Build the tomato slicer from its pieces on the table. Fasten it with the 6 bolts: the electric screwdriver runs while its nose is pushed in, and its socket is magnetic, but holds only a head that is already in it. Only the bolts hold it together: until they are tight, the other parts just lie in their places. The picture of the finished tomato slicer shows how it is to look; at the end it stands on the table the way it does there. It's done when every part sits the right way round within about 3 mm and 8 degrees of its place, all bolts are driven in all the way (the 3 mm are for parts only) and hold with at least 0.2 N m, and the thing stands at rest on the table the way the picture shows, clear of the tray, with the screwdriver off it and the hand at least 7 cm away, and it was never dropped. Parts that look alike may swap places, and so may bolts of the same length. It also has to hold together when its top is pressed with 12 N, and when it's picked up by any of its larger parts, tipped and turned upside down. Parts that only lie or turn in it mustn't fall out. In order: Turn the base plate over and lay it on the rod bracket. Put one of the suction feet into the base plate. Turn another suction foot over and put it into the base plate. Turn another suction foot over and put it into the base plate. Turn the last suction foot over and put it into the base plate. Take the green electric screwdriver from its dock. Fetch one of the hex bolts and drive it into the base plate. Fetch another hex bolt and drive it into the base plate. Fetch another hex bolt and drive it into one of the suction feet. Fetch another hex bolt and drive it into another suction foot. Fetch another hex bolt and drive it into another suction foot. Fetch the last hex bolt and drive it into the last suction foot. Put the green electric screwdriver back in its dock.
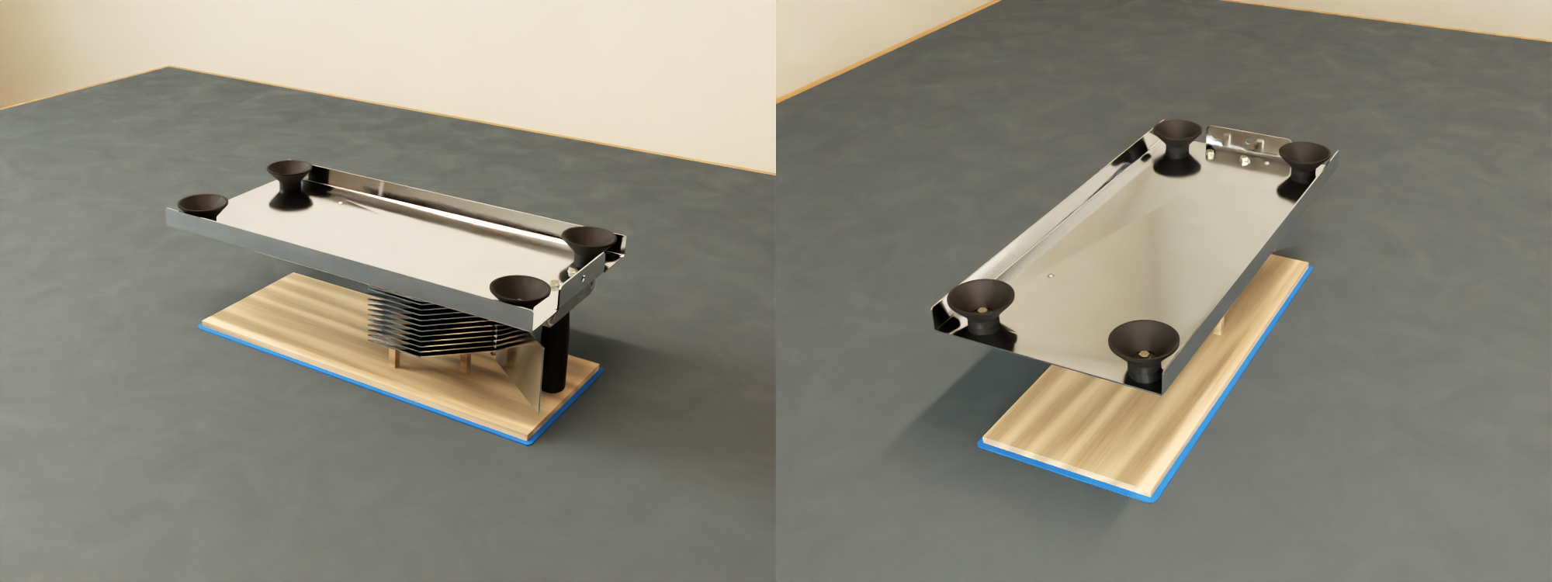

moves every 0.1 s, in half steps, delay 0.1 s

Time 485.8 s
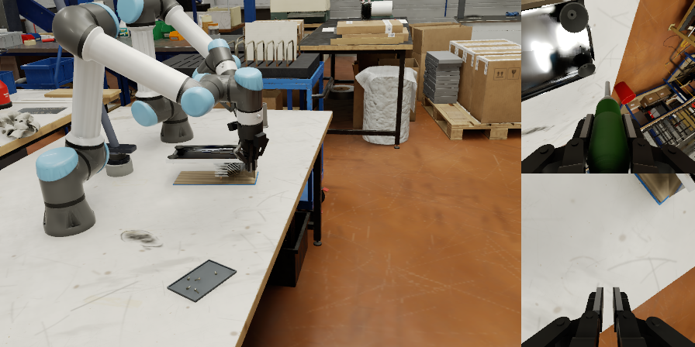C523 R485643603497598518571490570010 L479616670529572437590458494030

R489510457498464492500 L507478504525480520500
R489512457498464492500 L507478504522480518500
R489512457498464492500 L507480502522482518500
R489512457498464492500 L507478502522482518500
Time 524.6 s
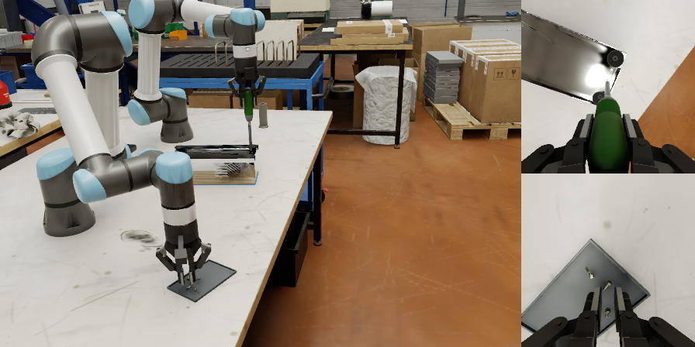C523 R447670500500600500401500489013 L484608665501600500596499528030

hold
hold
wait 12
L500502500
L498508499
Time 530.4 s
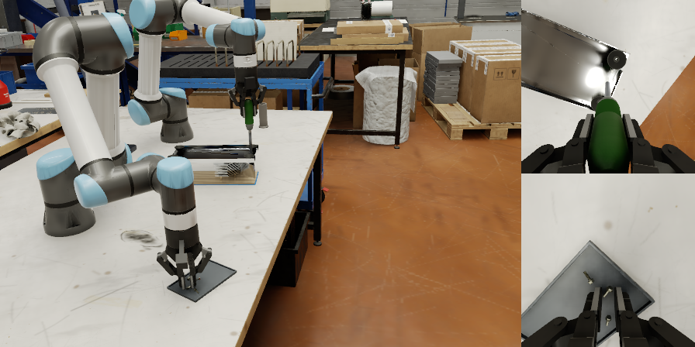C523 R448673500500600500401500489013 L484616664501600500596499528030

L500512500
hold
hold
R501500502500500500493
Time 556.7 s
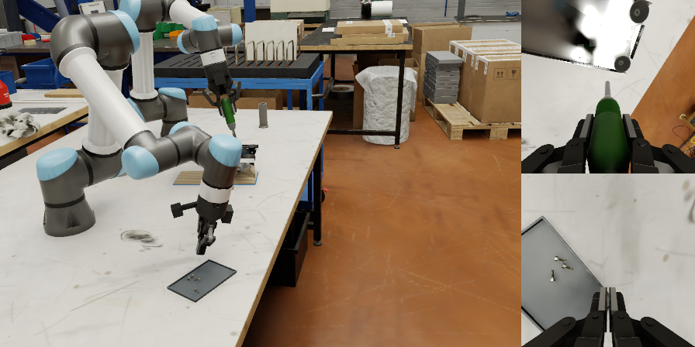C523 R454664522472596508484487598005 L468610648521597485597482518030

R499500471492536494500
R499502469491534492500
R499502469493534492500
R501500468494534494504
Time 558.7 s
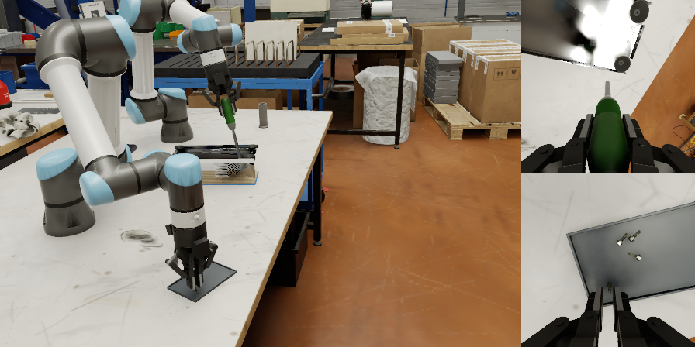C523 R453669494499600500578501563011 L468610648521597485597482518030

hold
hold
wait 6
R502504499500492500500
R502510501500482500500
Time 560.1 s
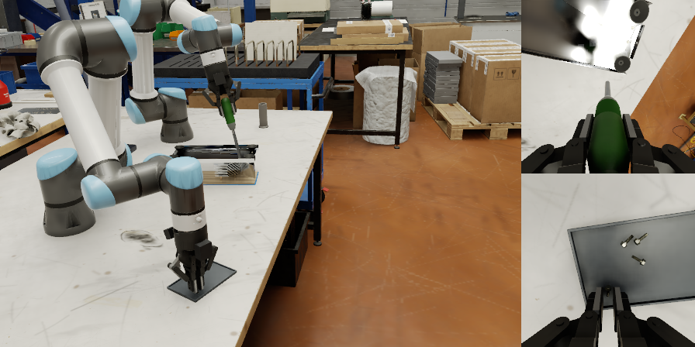C523 R453672495500600499572501570011 L468610648521597485597482518030

R500504500
R500504500
hold
hold
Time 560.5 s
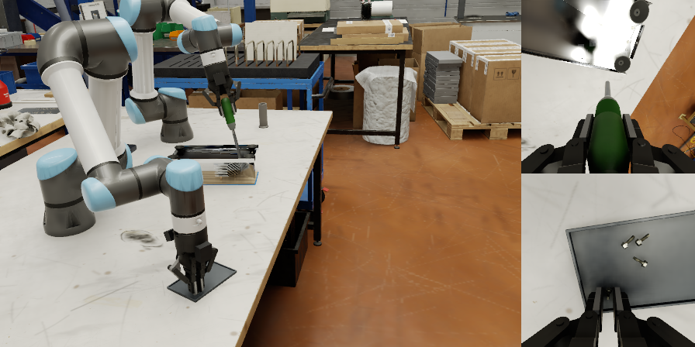C523 R453673495500600499572501570011 L468610648521597485597482518030

hold
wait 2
R500500500500500500496
hold
hold
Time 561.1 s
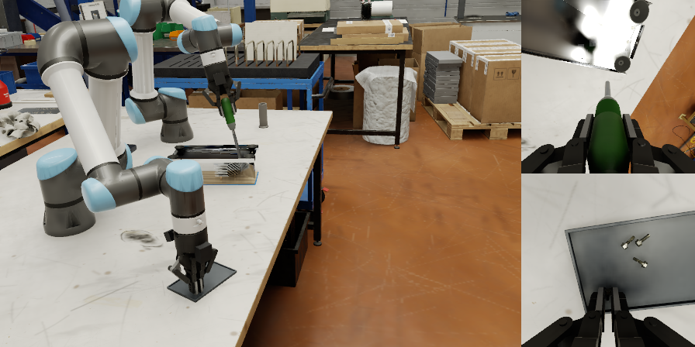C523 R453673495500600499572501570007 L468610648521597485597482518030

hold
R500500500500500500497
R500500500500500500505
hold
hold
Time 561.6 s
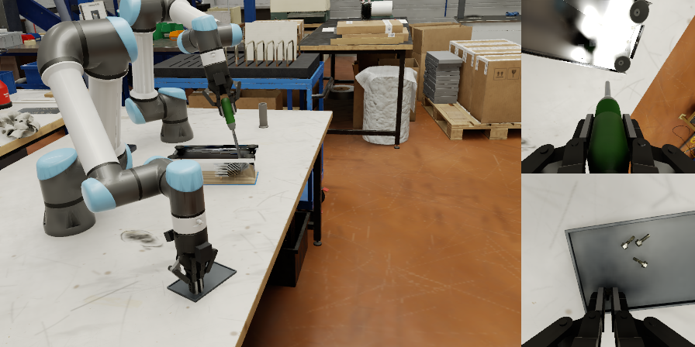C523 R453673495500600499572501570006 L468610648521597485597482518030

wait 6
R501498502
R499492509
R496486516
R495496518
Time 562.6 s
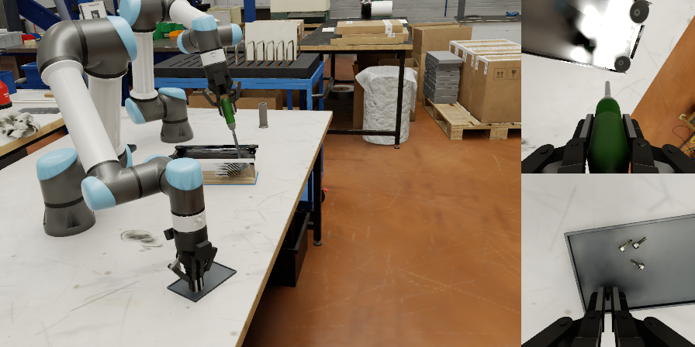C523 R453671497500600499572501570006 L468610648521597485597482518030

R496510516
R499512509
hold
hold
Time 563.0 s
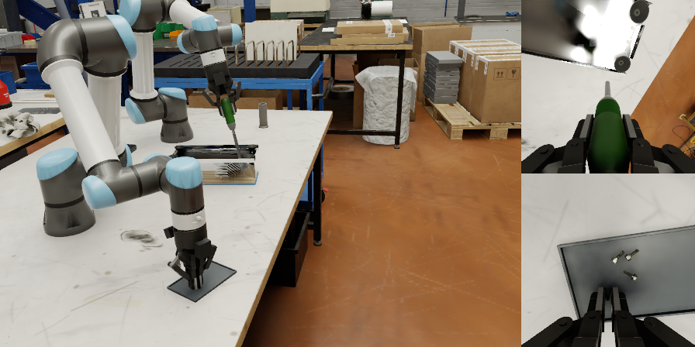C523 R453673499500600499572501570006 L468610648521597485597482518030

hold
R499500498500500500514
R500500500500500500504
hold
R500500500
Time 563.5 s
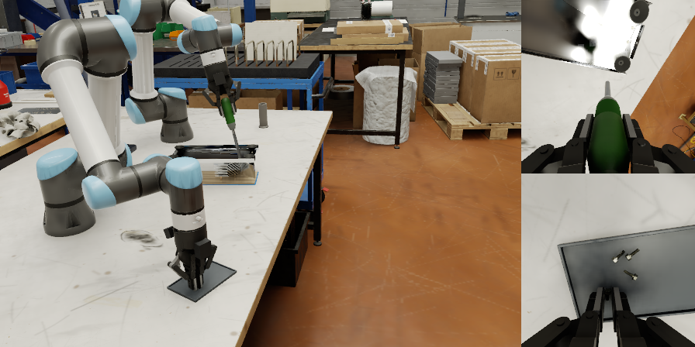C523 R453673499500600499572501570011 L468610648521597485597482518030

hold
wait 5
R500496500
R502488499
R503482497500500500503
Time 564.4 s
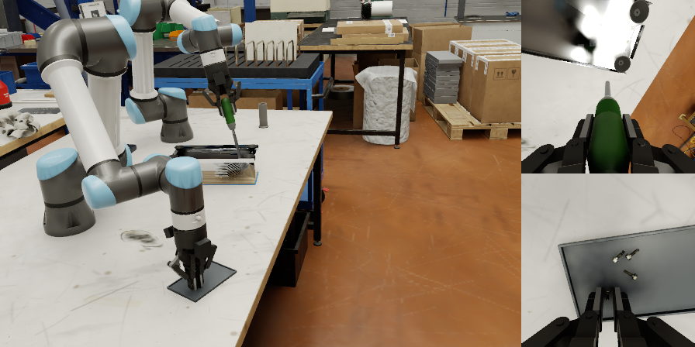C523 R453672498500600499572501570011 L468610648521597485597482518030

R506486492
R507492489500498500500
R506498494502498499496
hold
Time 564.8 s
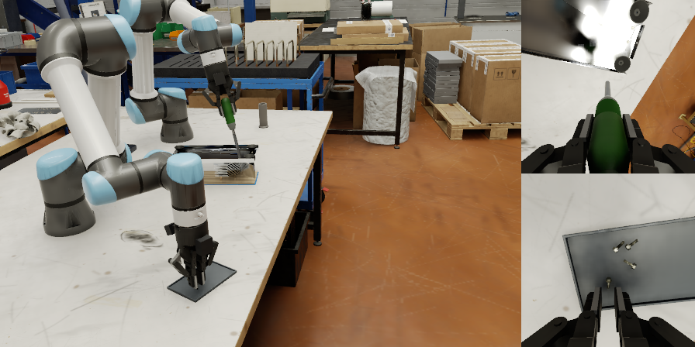C523 R454670497500600499571501570014 L468610648521597485597482518030

hold
hold
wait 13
R500502500500502500500
R500506500500506500500
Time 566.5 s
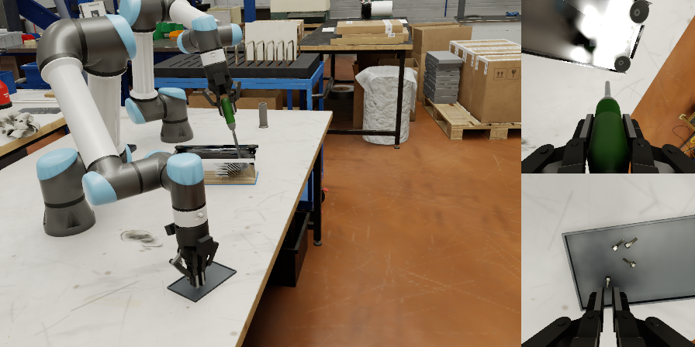C523 R454670497500600500571500570009 L468610648521597485597482518030

R500510500500508500500
R500512500
R500510500500502500500
R499508498
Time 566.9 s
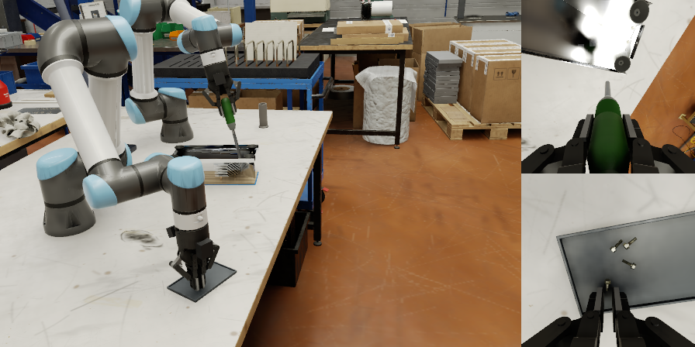C523 R454672497500600500574500567009 L468610648521597485597482518030

hold
R500504500
R502502499
hold
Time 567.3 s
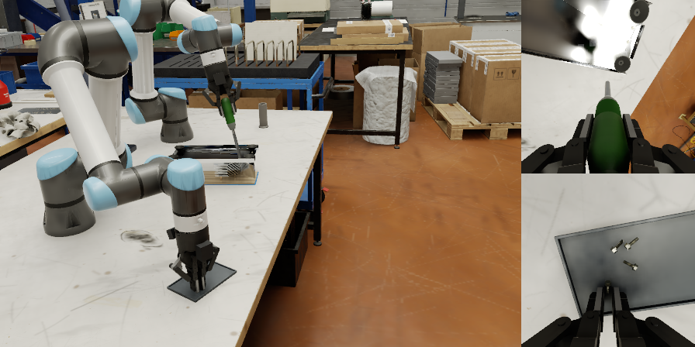C523 R454673497500600500574500567009 L468610648521597485597482518030

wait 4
R500498500
hold
hold
R500502500
hold
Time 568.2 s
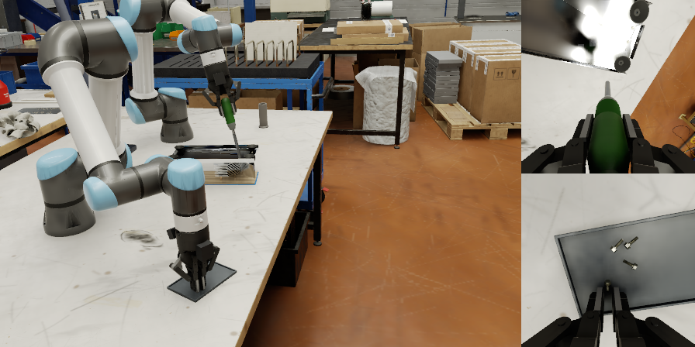C523 R454673497500600500574500567009 L468610648521597485597482518030

hold
hold
hold
R500500500500500500495
hold
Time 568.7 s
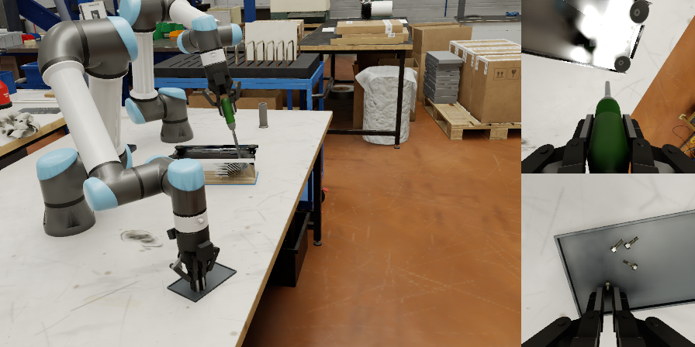C523 R454673497500600500574500567002 L468610648521597485597482518030

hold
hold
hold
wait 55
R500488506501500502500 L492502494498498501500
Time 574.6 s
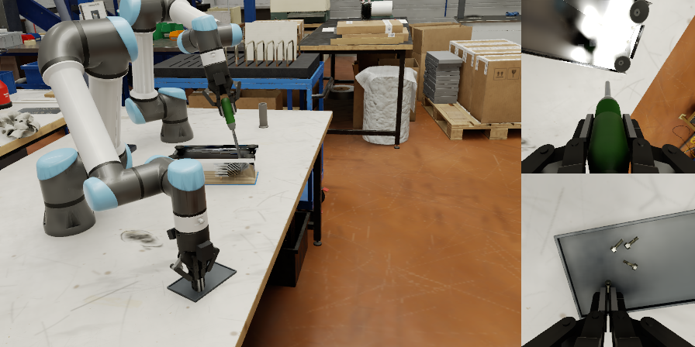C523 R454673497500600500574500567002 L468610648521597485597482518030

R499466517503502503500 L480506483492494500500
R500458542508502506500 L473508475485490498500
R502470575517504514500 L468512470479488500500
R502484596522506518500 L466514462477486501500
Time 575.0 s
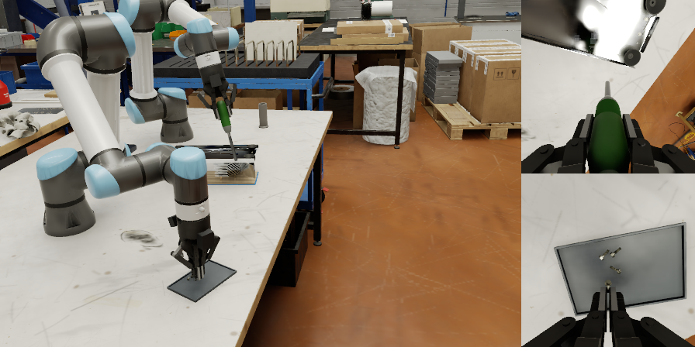C523 R454666506495600506575500566005 L462612643522595477595484526030

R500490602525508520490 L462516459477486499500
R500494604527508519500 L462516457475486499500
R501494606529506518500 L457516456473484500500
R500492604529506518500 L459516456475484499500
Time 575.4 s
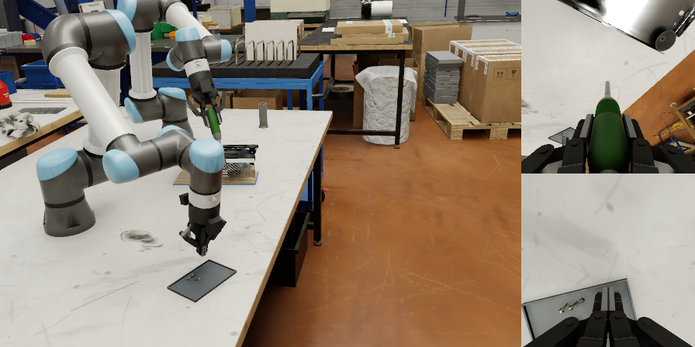C523 R454665525484596522579499562000 L455615635525590464592489537030

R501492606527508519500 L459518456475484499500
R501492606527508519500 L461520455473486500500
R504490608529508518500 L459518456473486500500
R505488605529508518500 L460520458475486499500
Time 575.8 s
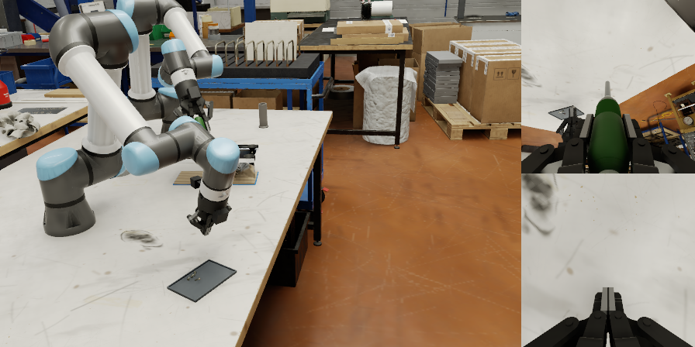C523 R455662551472586543582499557000 L445619624531581450586499550030

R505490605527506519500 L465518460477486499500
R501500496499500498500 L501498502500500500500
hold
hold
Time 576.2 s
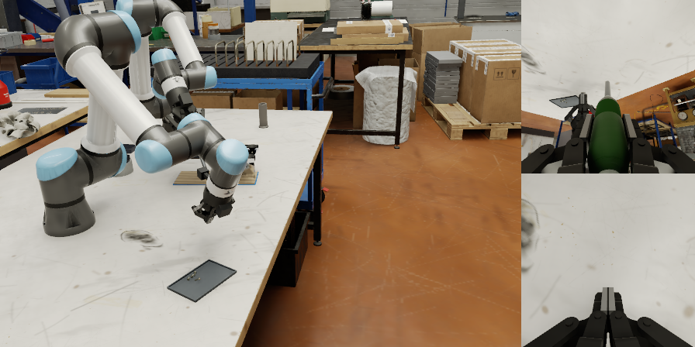C523 R455661556470583547583499556000 L443620622532578446585501553030

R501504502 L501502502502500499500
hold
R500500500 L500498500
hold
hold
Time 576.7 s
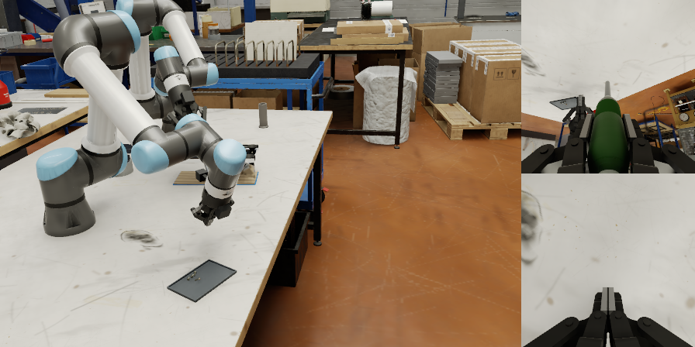C523 R455662557470583547583499556000 L443620622532579447585501553030

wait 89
R498500494499506502500
R498500486495514504500
R495500476490522503500
R496500472489528503514
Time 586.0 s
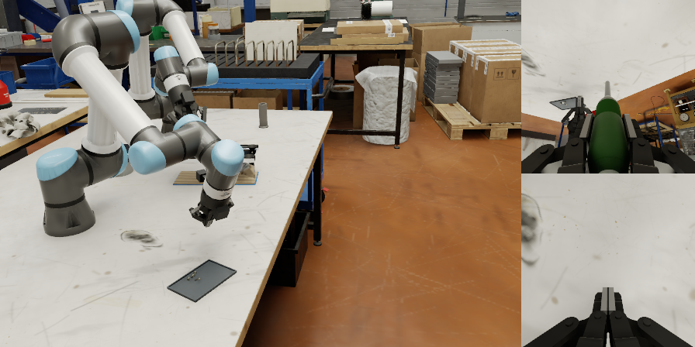C523 R454662554473584547588502547000 L443620622532579447585501553030

R496500468489532503506
R495502468489534503500
R496502468487534504500 L500498500
R496500468487534504500
